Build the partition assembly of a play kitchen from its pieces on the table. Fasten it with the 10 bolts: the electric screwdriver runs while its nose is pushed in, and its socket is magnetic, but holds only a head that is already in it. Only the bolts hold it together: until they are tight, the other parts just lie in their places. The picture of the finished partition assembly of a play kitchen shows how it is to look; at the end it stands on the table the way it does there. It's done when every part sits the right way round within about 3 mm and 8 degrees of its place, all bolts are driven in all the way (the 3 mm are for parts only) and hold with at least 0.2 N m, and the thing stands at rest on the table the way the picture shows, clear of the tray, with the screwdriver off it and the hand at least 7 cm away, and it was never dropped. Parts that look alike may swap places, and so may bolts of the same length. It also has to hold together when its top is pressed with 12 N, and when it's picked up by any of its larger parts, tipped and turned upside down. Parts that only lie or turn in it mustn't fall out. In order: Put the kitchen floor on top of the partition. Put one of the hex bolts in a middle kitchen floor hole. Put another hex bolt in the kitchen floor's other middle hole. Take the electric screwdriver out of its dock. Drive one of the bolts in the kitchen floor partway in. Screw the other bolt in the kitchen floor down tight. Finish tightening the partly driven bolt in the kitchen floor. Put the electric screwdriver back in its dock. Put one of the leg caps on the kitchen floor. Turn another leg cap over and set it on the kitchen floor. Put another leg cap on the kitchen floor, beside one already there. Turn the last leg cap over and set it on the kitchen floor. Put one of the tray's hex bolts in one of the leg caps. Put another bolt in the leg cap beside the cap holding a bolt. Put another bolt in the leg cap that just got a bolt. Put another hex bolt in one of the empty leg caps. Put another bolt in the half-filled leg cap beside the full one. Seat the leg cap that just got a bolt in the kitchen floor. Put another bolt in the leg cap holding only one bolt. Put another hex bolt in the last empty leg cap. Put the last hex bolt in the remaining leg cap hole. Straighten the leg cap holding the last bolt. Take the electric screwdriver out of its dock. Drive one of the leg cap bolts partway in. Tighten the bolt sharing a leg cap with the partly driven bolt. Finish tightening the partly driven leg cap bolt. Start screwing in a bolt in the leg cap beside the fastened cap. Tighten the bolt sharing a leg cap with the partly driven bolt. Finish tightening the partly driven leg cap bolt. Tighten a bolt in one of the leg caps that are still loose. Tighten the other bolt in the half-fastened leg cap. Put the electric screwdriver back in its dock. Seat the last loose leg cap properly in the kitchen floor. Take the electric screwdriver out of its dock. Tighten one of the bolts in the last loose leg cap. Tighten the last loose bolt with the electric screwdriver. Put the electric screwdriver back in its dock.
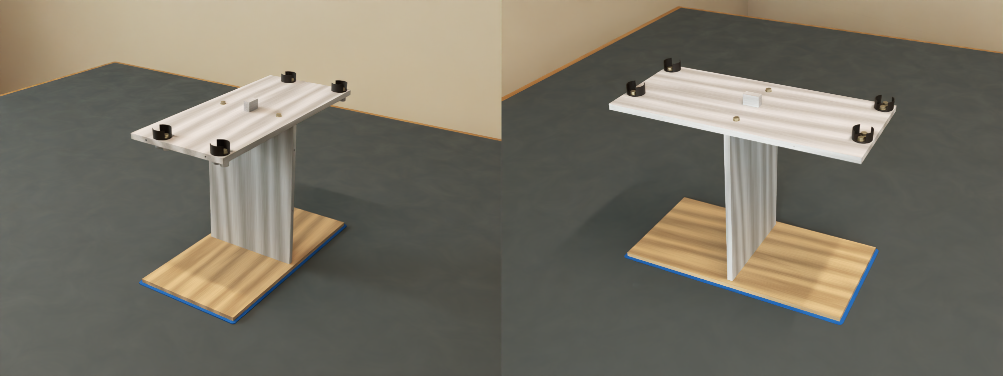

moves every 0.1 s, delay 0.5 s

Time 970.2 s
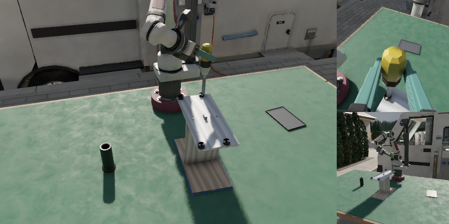C535 R534602469568553551560501420032

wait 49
R497499499
R493498499
R492499499
hold
hold
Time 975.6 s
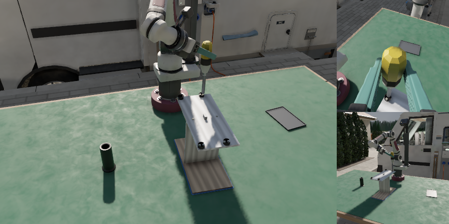C535 R534600469568553551560501420032

hold
R500499500
hold
hold
hold
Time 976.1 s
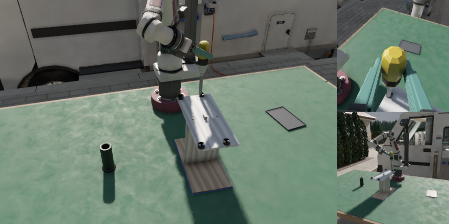C535 R532600469568553551560501420032

hold
hold
hold
hold
hold
hold
R500500500500498500500
R500500501500497500500
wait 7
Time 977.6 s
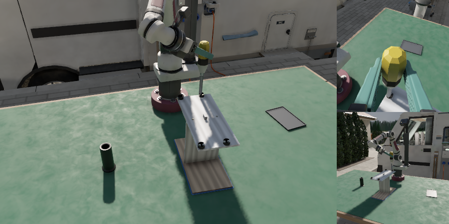C535 R532600469566553553562501421032

hold
hold
hold
R500500500500499500500
R500500500501498500500
hold
R500500500500499499500
hold
R499499500500500500500
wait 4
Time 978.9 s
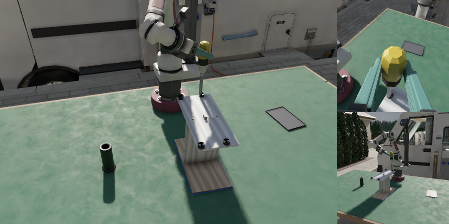C535 R532600469565552555564502423032

hold
hold
hold
hold
hold
R500499499
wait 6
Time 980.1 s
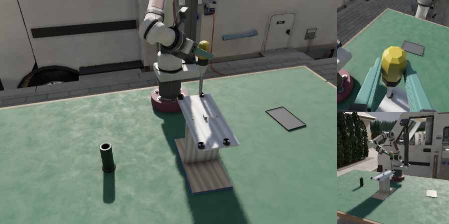C535 R532600469565552555564502423032

hold
hold
hold
hold
hold
R499500500500499500500
hold
R499500500501499500500
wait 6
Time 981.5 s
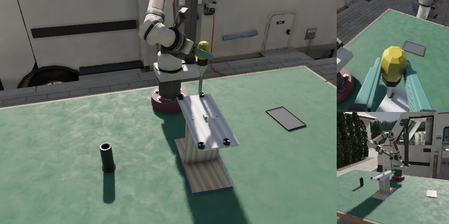C535 R531600469564552556565502424032

hold
hold
hold
hold
hold
R501499500
hold
R501500499
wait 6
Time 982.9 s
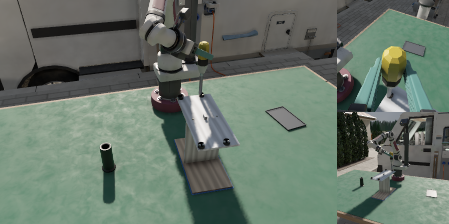C535 R532600469564552556565502424032

hold
hold
hold
hold
R499499500500499500500
hold
R500499500501499500500
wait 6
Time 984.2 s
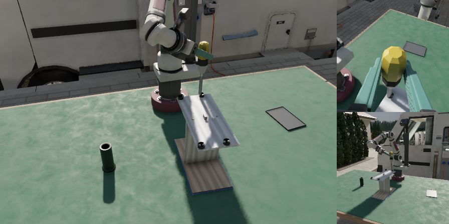C535 R532600469564552557566503425032

hold
hold
hold
hold
R500500499
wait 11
R500500500
R500502500
R500503500
hold
R499501501500500500500
hold
R500501500
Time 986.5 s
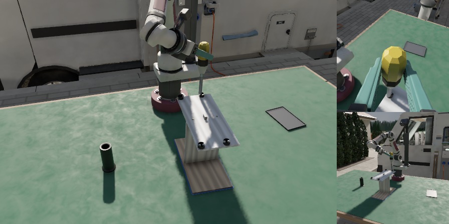C535 R532600468564552557566503425032

R500501500
hold
hold
hold
hold
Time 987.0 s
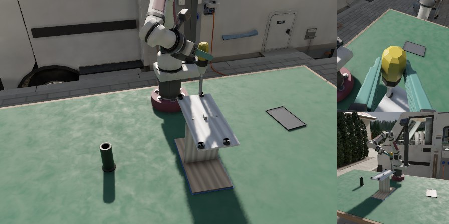C535 R532601469564551557566502425032

hold
hold
hold
R499501500
hold
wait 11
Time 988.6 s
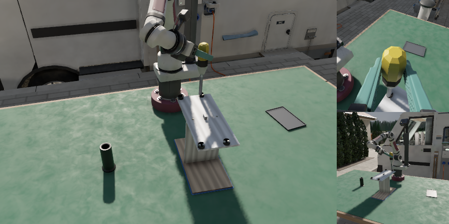C535 R531601468564551557566502425032

hold
hold
R499501500
R499501499
hold
hold
R499501500
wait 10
R499502500
hold
R499502500
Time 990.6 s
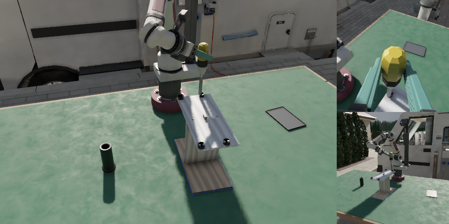C535 R531601468564551557566502425032

R500503500
hold
hold
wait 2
R499503500
hold
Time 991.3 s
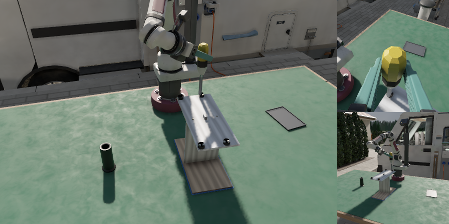C535 R531601468564551557566502425032

hold
R499502500
hold
hold
hold
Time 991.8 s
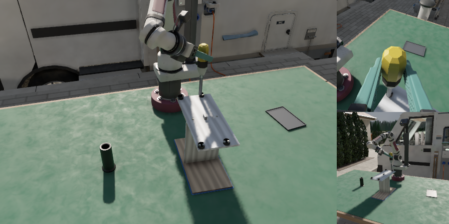C535 R531602468564551557566502425032

hold
hold
hold
hold
hold
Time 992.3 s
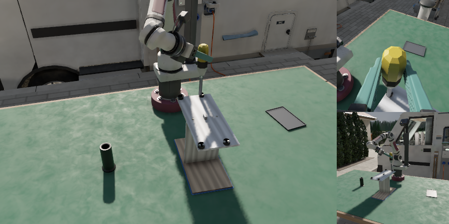C535 R531602468564551557566502425032

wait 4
R499502500
R499503500
R499504500
hold
hold
R499502501
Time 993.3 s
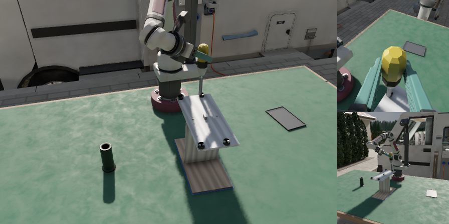C535 R531602468564551557566502425032

hold
hold
hold
R499503500
hold
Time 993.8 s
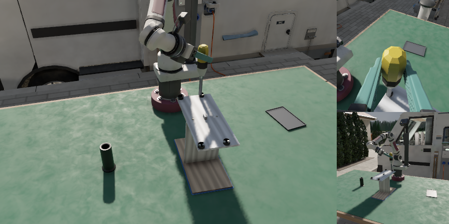C535 R531602468564551557566502425032

hold
hold
hold
R499503500
hold
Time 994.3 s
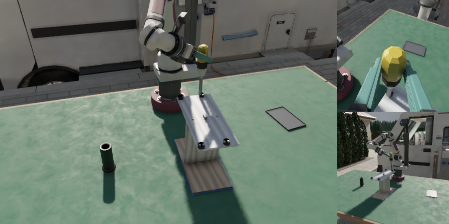C535 R531603468564551557566502425032

hold
hold
hold
R500502500
hold
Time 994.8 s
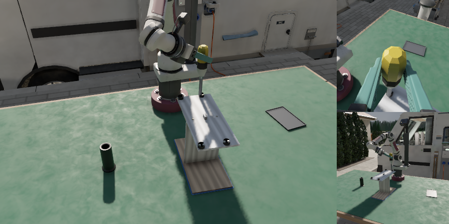C535 R531603468564551557566502425032

hold
R499503500
hold
hold
hold
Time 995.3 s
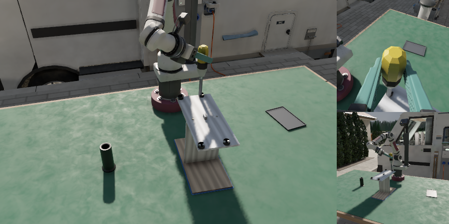C535 R531603468564551557566502425032

hold
hold
hold
R500503500
hold
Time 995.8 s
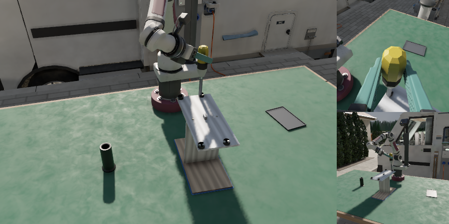C535 R531603468564551557566502425032

hold
hold
R499503501
hold
hold
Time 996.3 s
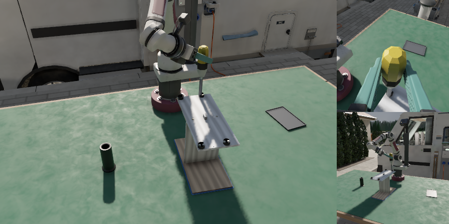C535 R531603468564551557566503425032

R499502500
hold
hold
hold
hold
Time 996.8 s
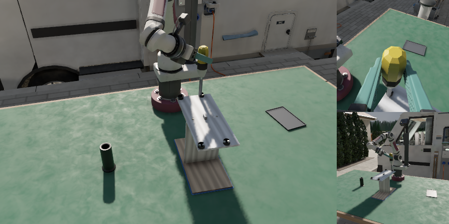C535 R531603468564551557566502424032

R499503500
hold
R499502500500499501500
R499500500499497501500
R499498500499497501500
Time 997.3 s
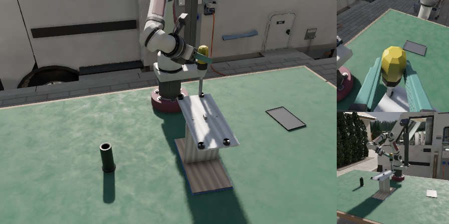C535 R531603468564551557566502425032

R499497500499497501500
R499496500
R499494500
R499495499
hold
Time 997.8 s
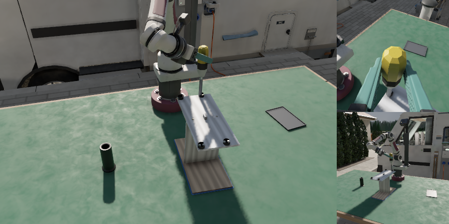C535 R531603468563551559567502426032

hold
hold
hold
hold
hold
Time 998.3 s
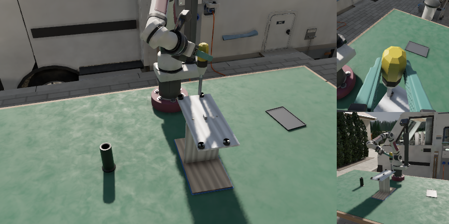C535 R531601468561552560569503428032

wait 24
R499499500
R500498500
R501497500
R502497501
R504496502
R506497502
R506499501
R505500501
R504499501
hold
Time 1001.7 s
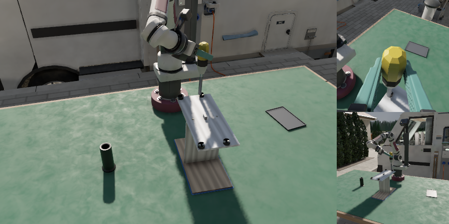C535 R531600468561552560569502428032

hold
R500499499501500500500
hold
hold
hold
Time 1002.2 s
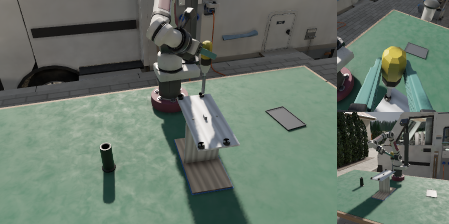C535 R534600469561552560569502428032

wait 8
R499500500
R499502500
R499502499
hold
hold
R500500500
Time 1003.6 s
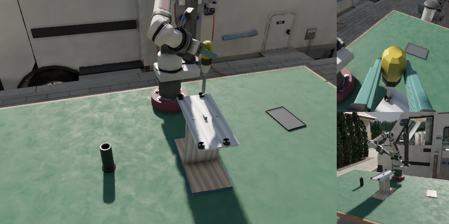C535 R534600469561552560569503428032

hold
hold
hold
hold
hold
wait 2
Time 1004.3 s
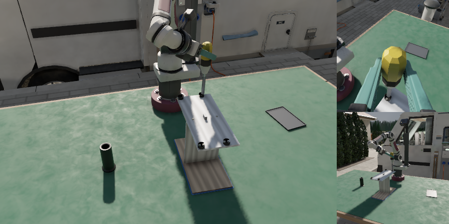C535 R534600469561552560569503428032

hold
hold
hold
R500499502499500500500
R501499504498500499500
R501499503498500499500
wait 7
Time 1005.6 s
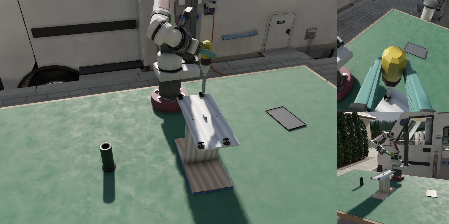C535 R534600470561552559569501428032

hold
hold
hold
hold
hold
hold
hold
R499499499
hold
hold
R500500500
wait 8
R500500500
R500502500
R500504500
R500504500
R500503500
hold
hold
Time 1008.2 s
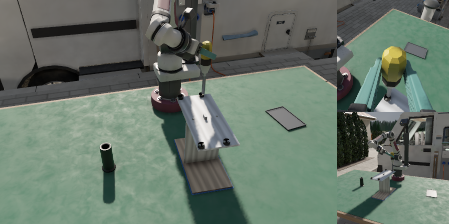C535 R534601470561552559569501428032

hold
hold
hold
hold
hold
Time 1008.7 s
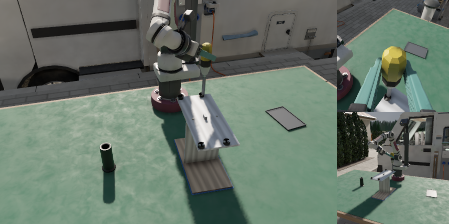C535 R534602470561553559569501427032

hold
hold
hold
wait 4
R500502500
hold
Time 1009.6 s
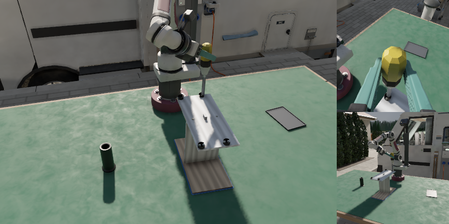C535 R534602470561553559569501427032

R500502500
R500502501
R500502501
R500502500
R500503500
